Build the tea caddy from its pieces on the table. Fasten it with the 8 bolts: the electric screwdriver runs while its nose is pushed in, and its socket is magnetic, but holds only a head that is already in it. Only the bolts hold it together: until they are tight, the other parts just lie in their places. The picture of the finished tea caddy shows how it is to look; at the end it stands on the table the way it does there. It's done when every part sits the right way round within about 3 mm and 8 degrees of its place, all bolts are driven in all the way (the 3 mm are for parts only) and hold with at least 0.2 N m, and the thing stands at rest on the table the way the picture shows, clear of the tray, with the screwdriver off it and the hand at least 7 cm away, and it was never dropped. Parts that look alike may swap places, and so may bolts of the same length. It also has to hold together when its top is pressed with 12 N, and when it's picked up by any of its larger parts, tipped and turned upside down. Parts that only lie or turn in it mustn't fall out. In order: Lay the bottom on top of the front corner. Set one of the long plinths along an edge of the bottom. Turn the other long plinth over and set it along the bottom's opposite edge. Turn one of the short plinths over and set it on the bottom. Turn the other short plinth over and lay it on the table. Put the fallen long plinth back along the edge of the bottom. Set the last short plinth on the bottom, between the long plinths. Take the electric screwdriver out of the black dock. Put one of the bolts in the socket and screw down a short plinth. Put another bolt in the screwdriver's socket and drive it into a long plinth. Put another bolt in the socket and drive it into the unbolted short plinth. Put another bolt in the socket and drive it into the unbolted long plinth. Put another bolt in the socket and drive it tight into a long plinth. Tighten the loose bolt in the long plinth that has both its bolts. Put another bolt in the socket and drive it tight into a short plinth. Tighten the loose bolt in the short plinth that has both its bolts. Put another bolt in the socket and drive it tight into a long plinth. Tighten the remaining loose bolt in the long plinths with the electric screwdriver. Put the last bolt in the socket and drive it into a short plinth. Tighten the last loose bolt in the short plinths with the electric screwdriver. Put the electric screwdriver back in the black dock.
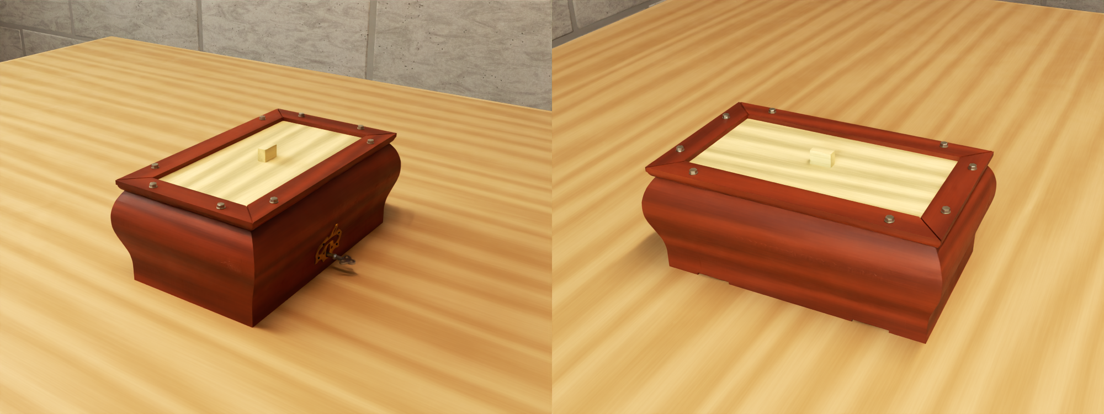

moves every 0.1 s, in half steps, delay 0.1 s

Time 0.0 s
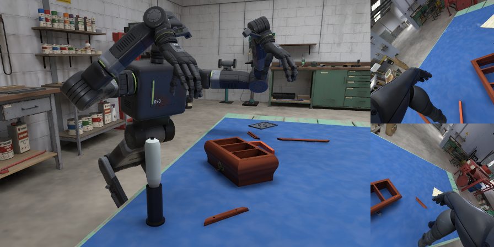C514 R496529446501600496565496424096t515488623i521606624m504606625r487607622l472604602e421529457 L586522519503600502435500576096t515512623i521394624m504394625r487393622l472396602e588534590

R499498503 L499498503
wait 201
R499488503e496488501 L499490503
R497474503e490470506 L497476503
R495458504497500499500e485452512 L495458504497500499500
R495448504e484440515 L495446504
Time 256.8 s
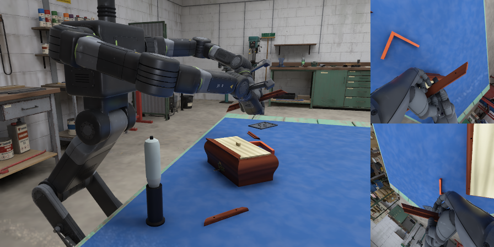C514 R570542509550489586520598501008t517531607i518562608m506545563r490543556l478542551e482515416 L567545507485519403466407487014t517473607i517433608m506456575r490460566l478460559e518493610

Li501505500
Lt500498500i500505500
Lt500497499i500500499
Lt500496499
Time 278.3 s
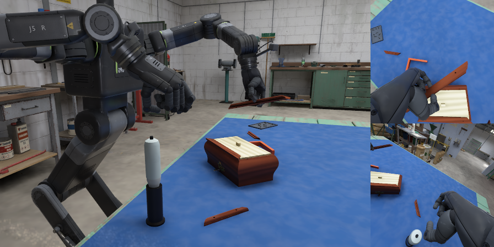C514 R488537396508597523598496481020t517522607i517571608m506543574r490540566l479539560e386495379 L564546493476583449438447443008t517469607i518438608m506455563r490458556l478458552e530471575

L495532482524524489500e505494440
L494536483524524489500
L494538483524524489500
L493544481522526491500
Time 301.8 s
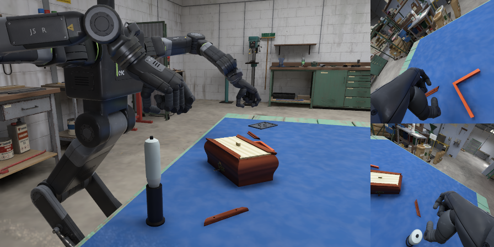C514 R488536396508597523598496481020t517522607i517571608m506543574r490540566l479539560e386496379 L570560560499600505402500479020t517477606i517429607m506456574r490460566l478461560e506490622

L519556606498506501500e443538547
Re500494500 L524552602497506499500
L524554596499506498500e464524524
Re500492500 L522540579499504498500
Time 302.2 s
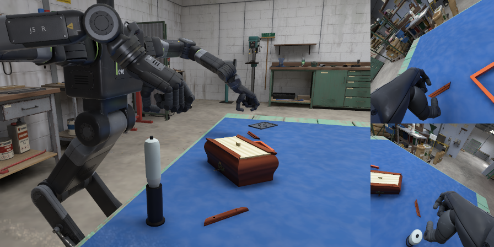C514 R488536396508597523598496481020t517522607i517571608m506543574r490540566l479539560e386496379 L575571581500600503401500484020t517477606i517429607m506456574r490460566l478461560e497495630

L514536565500504500500e483514511
L512518543
L504516526
L504502509499500498500
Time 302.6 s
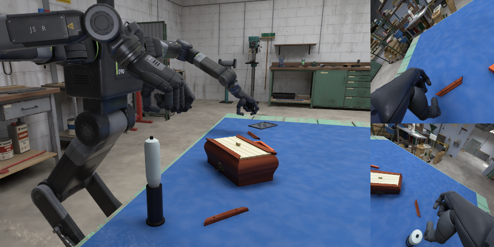C514 R488537396508597523598496481020t517522607i517571608m506543574r490540566l479539560e386497379 L577578593500600503401500486020t517477606i517429607m506456574r490460566l478461560e494497632

hold
hold
hold
hold
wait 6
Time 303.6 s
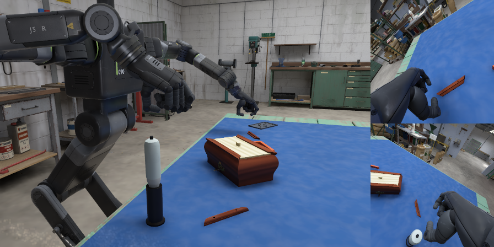C514 R488537396508597523598496481020t517522607i517571608m506543574r490540566l479539560e386497379 L578578594501600503401501486020t517477606i517429607m506456574r490460566l478461560e494497632

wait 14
L502506495
L507516485
L515532471e538508477
Re500500500 L523546459501500502500e551516465
L527558453
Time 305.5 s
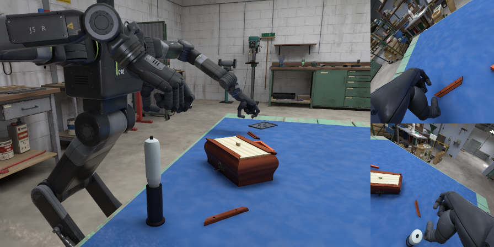C514 R488537396508597523598496481020t517522607i517571608m506543574r490540566l479539560e386498379 L580583590500600503401501486020t517477606i517429607m506456574r490460566l478461560e501499627

L527562453
L518558463500498500500
L510546475
L505530490
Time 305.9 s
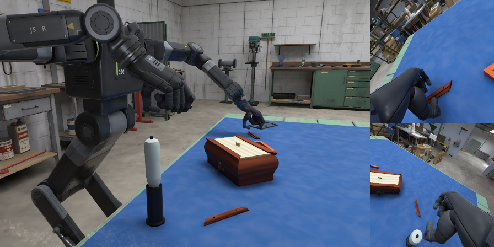C514 R488537396508597523598496481020t517522607i517571608m506543574r490540566l479539560e386497379 L584595582499600503401500485020t517477606i517429607m506456574r490460566l478461560e510503619

L499518498
hold
L498502501
hold
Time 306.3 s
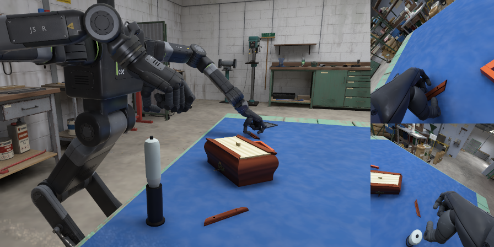C514 R488537396508597523598496481020t517522607i517571608m506543574r490540566l479539560e386497379 L584598581500600503401500485020t517477606i517429607m506456574r490460566l478461560e511504618

hold
hold
L500498500
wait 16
L502502499
L503504497
L505508496502502499500
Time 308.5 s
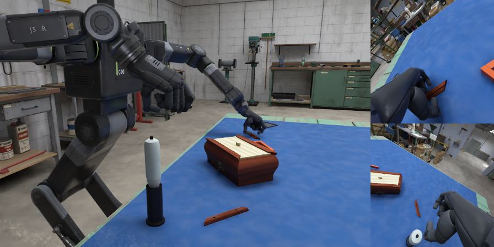C514 R488537396508597523598496481020t517522607i517571608m506543574r490540566l479539560e386497379 L585599581500600503401500485020t517477606i517429607m506456574r490460566l478461560e512504617

L505508496
L503510497
L500508500
L498508501
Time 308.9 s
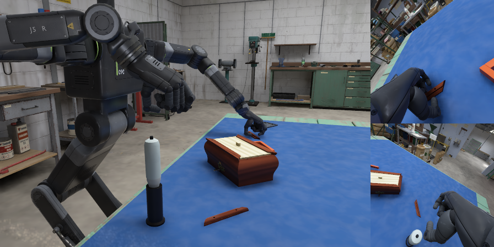C514 R488537396508597523598496481020t517522607i517571608m506543574r490540566l479539560e386497379 L585601580500600504401500486020t517477606i517429607m506456574r490460566l478461560e513506616

L498508501
L500510500
L501510502
L501510502
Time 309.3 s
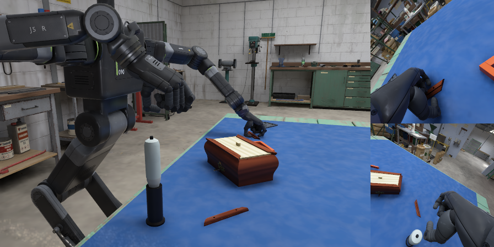C514 R488537396508597523598496481020t517522607i517571608m506543574r490540566l479539560e386497379 L585603580500600504401501486019t517477606i517430607m506456574r490460566l478461560e513507616

L500498500i500499501
hold
hold
hold
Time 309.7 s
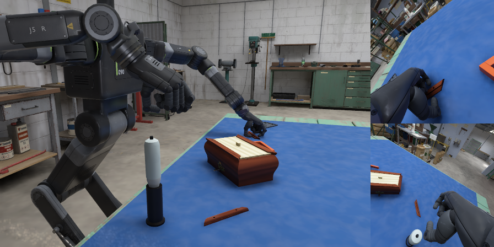C514 R488537396508597523598496481020t517522607i517571608m506543574r490540566l479539560e386497379 L585602580500600504401500486019t517477606i517429607m506456574r490460566l478461560e513506616

hold
hold
hold
Li500499501
Li499499501
hold
Li499499501
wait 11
Li500498501
hold
Lt500499500i500500501
L501502502t500498500i500501500
Lt500496499i500504499m500500498r500500498l501500498
Lt500494499i501506498m500500497r500500497
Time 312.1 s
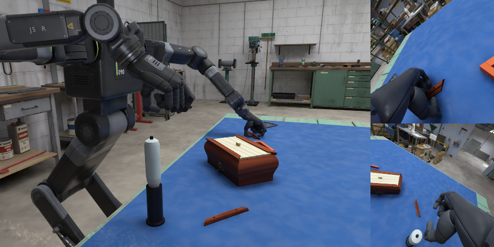C514 R488537396508597523598496481020t517522607i517571608m506543574r490540566l479539560e386497379 L585602581500600504401501486017t517475606i517431607m506456574r490460566l479461559e513507616

Lt500494498i501506498m500500497r500500497l501500497
Lt501495499i501505499m500500497r500500497
Lt500496499i500504499m500500497r500500497l501500497
L500500500t500496500m500500497r500500497
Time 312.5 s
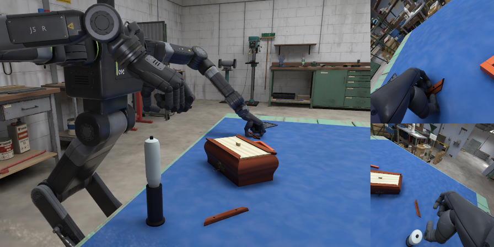C514 R488537396508597523598496481020t517522607i517571608m506543574r490540566l479539560e386497379 L585603581500600504401500486008t517470605i518436606m506456570r490460562l479461556e513507616

Li500504499m500500497r500500497l500500498
L500502500t500497500i500503500m500500497r500499497l500500498
Lt500499500i500502501m500500497l500499498
L500504500t501500500i500501500m500499498l500499499
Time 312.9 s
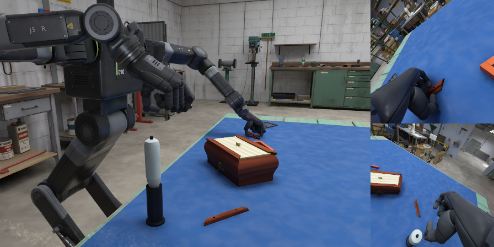C514 R488537396508597523598496481020t517522607i517571608m506543574r490540566l479539560e386497379 L585603581500600504401501486008t517469606i518437607m506456566r490460558l479460553e513507616

Lm500500501r500498501l500499500
Lt501498499i501503499l500499501
L500502500t501495498i501505498m500499500r499499500l500499500
Lm500499498r499499498l500499499
Lt500494498i501507498
Lm500500498r500499498l500500499
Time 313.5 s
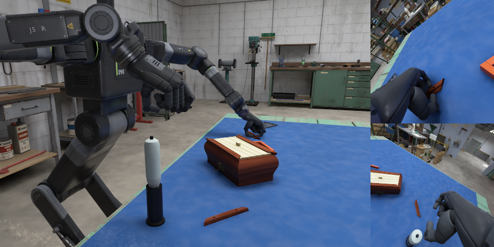C514 R488537396508597523598496481020t517522607i517571608m506543574r490540566l479539560e386497379 L585603581500600504401501486008t518469606i518436606m506455565r490458558l478459552e513507616

Ll500500499
hold
Lm500500499
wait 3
Le453576529
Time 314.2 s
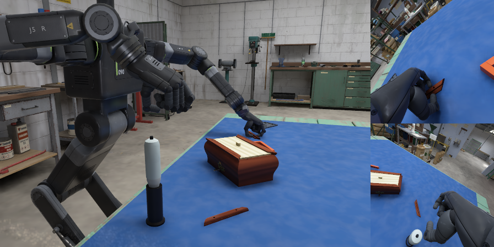C514 R488537396508597523598496481020t517522607i517571608m506543574r490540566l479539560e386497379 L585602581500600504401501486008t518469606i518437607m506455563r490457556l478458551e513507616

hold
hold
hold
hold
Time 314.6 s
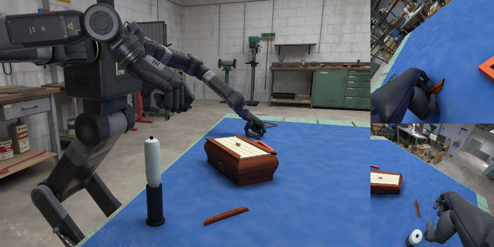C514 R488537396508597523598496481020t517522607i517571608m506543574r490540566l479539560e386497379 L585602580500600504401501486008t517469606i518437607m506455563r490457556l478458551e507516619

hold
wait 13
L500502504
L500498504
L500488504
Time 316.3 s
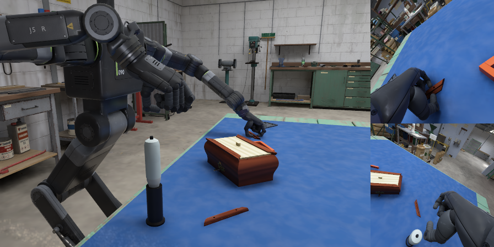C514 R488537396508597523598496481020t517522607i517571608m506543574r490540566l479539560e386497379 L585602580500600504401500486008t517469606i518437607m506455563r490457556l478458551e507516619

L500476500
L501464497
L501458497
L501460502
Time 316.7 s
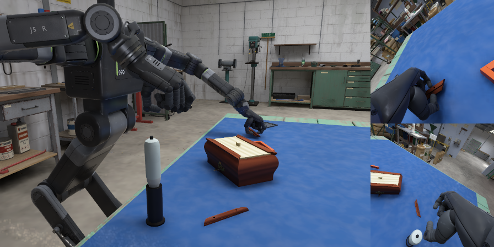C514 R488537396508597523598496481020t517522607i517571608m506543574r490540566l479539560e386497379 L585596581500600504401501486008t517469606i518437607m506455563r490457556l478458551e506513621

L498470501
L498482501
L500490500
hold
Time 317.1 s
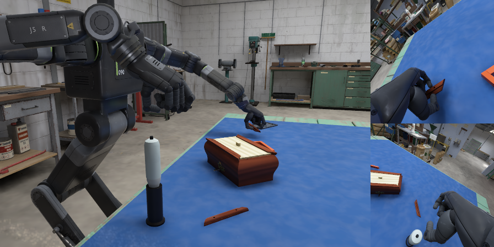C514 R488537396508597523598496481020t517522607i517571608m506543574r490540566l479539560e386497379 L585592581500600504401500486008t517469606i518437607m506455563r490457556l478458551e505512623

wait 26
L500498500
R502500506503502501500 L500490500
R502502512507506502500 L500478500
R507506525513514501500 L502456499
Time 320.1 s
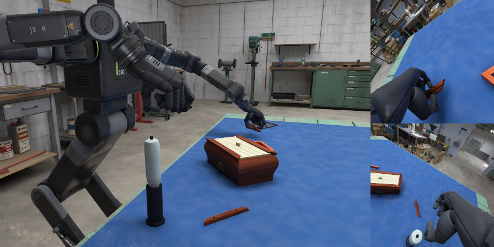C514 R488537397508597524598497480020t517522607i517571608m506543574r490540566l479539560e386497379 L585591581500600504401500486008t517469606i518437607m506455563r490457556l478458551e504511623

R512508538519520504500 L501440497498500501500
R515512550523522504500 L496428491494498500500
R516514552526524505500 L488430479490494502500
R514518554527526504500 L481434460482490503500
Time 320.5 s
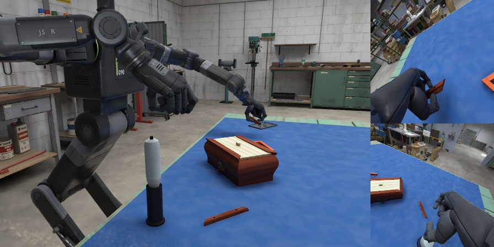C514 R491539406510593536594503466020t517522607i517571608m506543574r490540566l479539560e389497378 L585579579500600501401500485008t517469606i518437607m506455563r490457556l478458551e502507626

R512518553527526504500 L474444444475488503500
R514516553528526506500 L473454435471486503500
R516514552528526506500 L472460432467484502500
R517516551527524509500 L471464430465484505500e499490503
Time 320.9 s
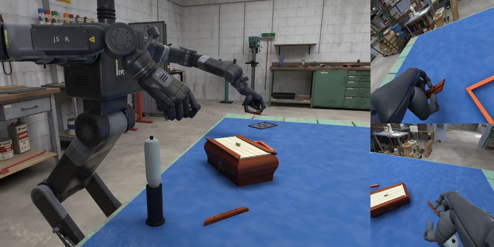C514 R494542418514585551586514451020t517522607i517571608m506543574r490540566l479539560e394497377 L580568568499599484403495476008t517469606i518437607m506455563r490457556l478458551e500505627

R516518554528522511500 L470464428466484507500
R514520553530522510500 L473468429467486508500
R512520553530522510500e535498495 L474474431468486512500
R513520555530522510500 L473478429467488515500
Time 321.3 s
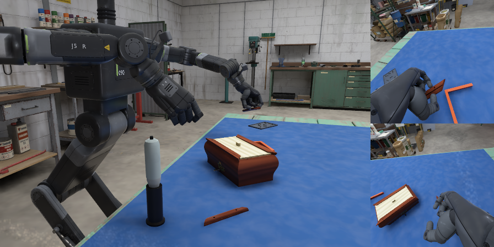C514 R497546430518574564576531443020t517522607i517571608m506543574r490540566l479539560e402498375 L574561554498592460406485468008t517469606i518437607m506455563r490457556l478458551e501504627

R518520557530520510500 L472478427468488517500
R518520557530520510500 L470482428468488517500
R516514558530518512500 L470478428468490517500
R515516561532516511500 L468478429469492518500
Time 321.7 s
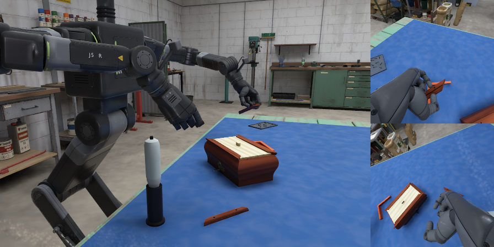C514 R500549443523561576565548441020t517522607i517571608m506543574r490540566l479539560e411500375 L569556539493580440412467466008t517469606i518437607m506455563r490457556l478458551e504505624

R515518563532516511500e549514500 L471478430469492520500
R515518563532516511500 L470480428470494522500
R517518562534514511500 L472484427471496524500
R518520564534512511500 L470486426471498524500
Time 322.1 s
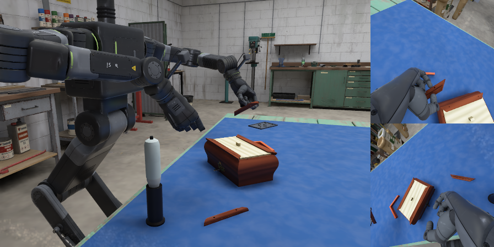C514 R504552456528545585554566448020t517522607i517571608m506543574r490540566l479539560e421504375 L563552525486564424420447471008t517469606i518437607m506455563r490457556l478458551e508507621

R520520563535512508500 L468490427471500524500
R522520569534510506500 L468488427471500524500
R522520573536508505500e552550519 L467490425471502524500
R521520571534506504500 L467492425471504524500e523520470
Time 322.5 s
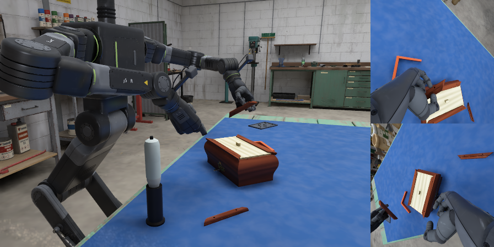C514 R509555470532524592546580462020t517522607i517571608m506543574r490540566l479539560e431513378 L557550510477544413431430483008t517469606i518437607m506455563r490457556l478458551e512512615

R516520564531506503500e531566525 L465498426471506524500
R510512548524506501500 L468498427473506523500
R503510531518504502500e503552518 L465502426473508523500
R501502515 L470496432474508521500
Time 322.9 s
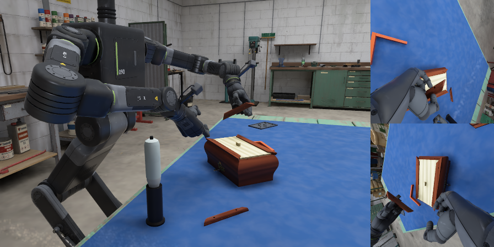C514 R512557482535506593543587478020t517522607i517571608m506543574r490540566l479539560e436525383 L550550494468521408444417501008t517469606i518437607m506455563r490457556l478458551e516518608

L475494445479506517500
L483494461485504512500
L490494474490502508500
L495496487495502504500
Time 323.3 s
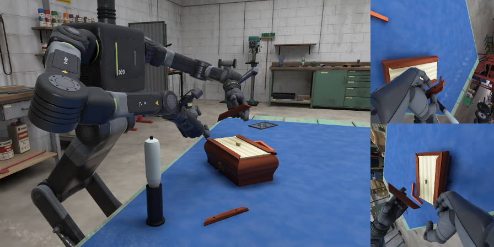C514 R512558484536504593543588479020t517522607i517571608m506543574r490540566l479539560e436526383 L546549484462504407454412515008t517469606i518437607m506455563r490457556l478458551e518523603

hold
hold
hold
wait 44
R506496500502502499500
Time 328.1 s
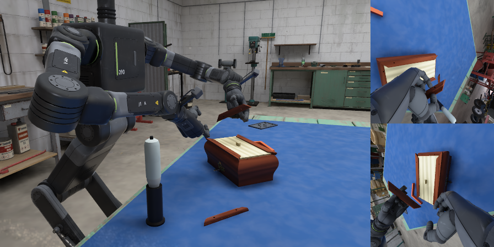C514 R512558484536504593543588479020t517522607i517571608m506543574r490540566l479539560e436526383 L546549483462502408455412516008t517469606i518437607m506455563r490457556l478458551e518523602

R515494499e504510505
R530492499504504499500e509520512
R546488497506506498500e512532519
R559486497509508495500
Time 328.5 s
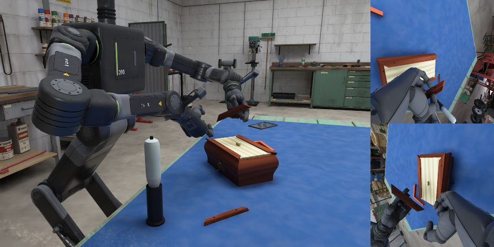C514 R518556483538502592543588480020t517522607i517571608m506543574r490540566l479539560e437530385 L546549483462503408455412516008t517469606i518437607m506455563r490457556l478458551e518523602

R565488496509510495500
R566488498509510496500
R562484500507510497500
R550484509
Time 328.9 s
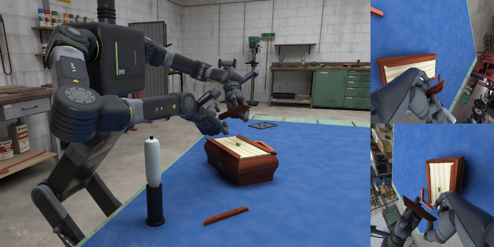C514 R532554483544495590545588483020t517522607i517571608m506543574r490540566l479539560e443533390 L546549483462502408455412516008t517469606i518437607m506455563r490457556l478458551e518523602

R538486520503504497500e526528529
R524490523
R510494522
R506494515e508516516
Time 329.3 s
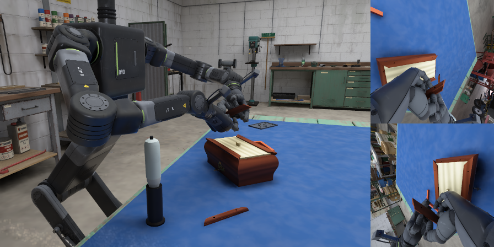C514 R538552487545493589546587483020t517522607i517571608m506543574r490540566l479539560e448537394 L546549483462502408455412516008t517469606i518437607m506455563r490457556l478458551e518523602

R500498511
R500498504
hold
hold
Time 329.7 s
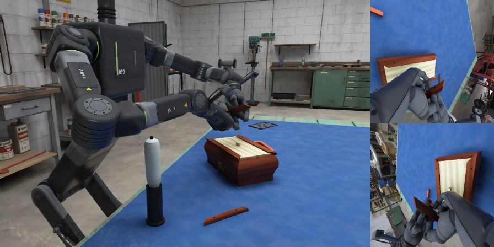C514 R539552488545493589546587483020t517522607i517571608m506543574r490540566l479539560e449539396 L546549483462502408455412516008t517469606i518437607m506455563r490457556l478458551e518523602

Rt500504499i500497500
Rt500506499i500495500
Rt500505500
Ri500495500
Ri500495500
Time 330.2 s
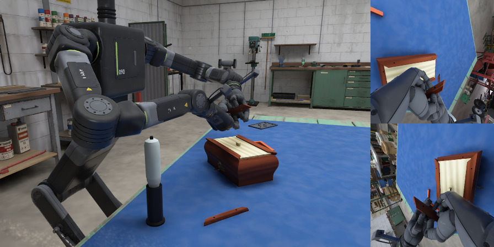C514 R539552488545493589546587483013t517527606i517567608m506543574r490540566l479539560e449539396 L546549483462502408455412516008t517469606i518437607m506455563r490457556l478458551e518523602

Rt501501500i501495500
Rt500503500i500500499
Rt500504500i500501500
Rt500503500
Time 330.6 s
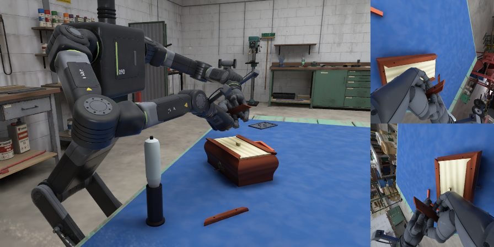C514 R539552488545493589546587483009t517529607i518564608m506543574r490540566l479539560e449539396 L546549483462502408455412516008t518469606i518437607m506455563r490457556l478458551e518523602

Rt500500499i500496499
Rt501502498i501493498m500500497r500500497l500500498
Rl501500497
Rt501503498m500500497r500500497
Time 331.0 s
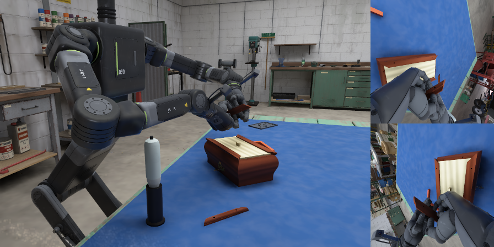C514 R539552488545493589546587483008t518530606i518563608m506543572r490540564l479539558e449539396 L546549483462502408455412516008t518469606i518437607m506455563r490457556l478458551e518523602

Rt500504499m500500497r500500497l501501497
Rm500500497r500500497
Ri501495498m500500497r500500497l500500498
Rm500500497r500500497l500500498
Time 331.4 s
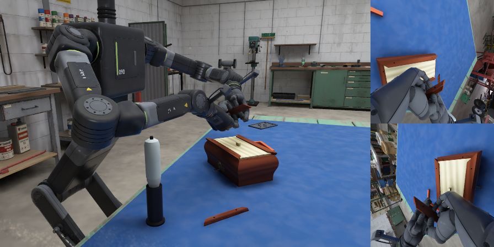C514 R539552488545493589546587483007t518531606i518562608m506544568r490540561l479540555e449539396 L546549483462502408455412516008t518469606i518437607m506455563r490457556l478458551e518523602

Rm500500497l500500498
Rm500500497r500501498l500501498
Rm500501498
Rl500501499
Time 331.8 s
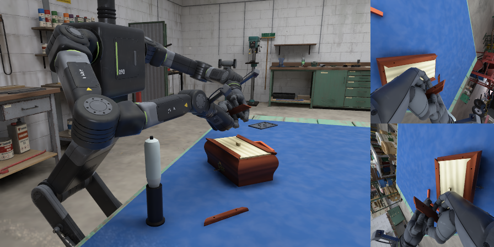C514 R539552488545493589546587483008t518531606i518562608m506544564r490541558l479540552e449539396 L546549483462502408455412516008t518469606i518437607m506455563r490457556l478458551e518523602

Rr499501499l500501499
hold
Rr500502499
hold
Rr500501500
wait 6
Lt499494497
hold
hold
hold
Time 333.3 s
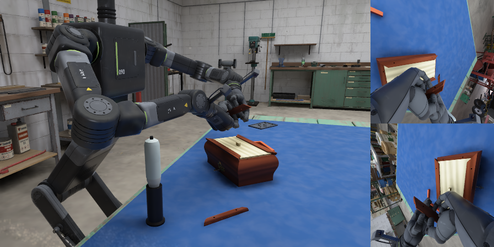C514 R539552488545493589546587483008t518531606i518562608m506544564r490543557l478541551e449539396 L546549483462502408455412516008t517469606i518437607m506455563r490457556l478458551e518523602

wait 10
Rt500502499
Rt500501499i500498499
Rt500499500i500501500
hold
Rt500498500i500501500
Rt500497501i500502500
